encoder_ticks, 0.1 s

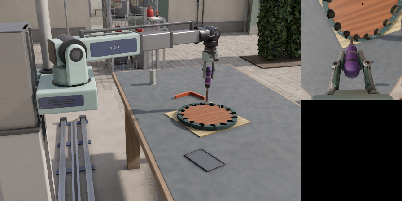R joints -18 90 149 149 1 -90 109, 768 239 193, -1 2 -100, -100 1 1, 32. Torso joints 695. Base. Camera 83 -1375 728, 21 91 -37, 97 -22 -1
1840,3068,149,149,2061,1028,3284,32,695,0,0,2048

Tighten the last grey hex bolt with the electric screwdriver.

1840,3065,149,149,2060,1031,3284,22,695,0,0,2048
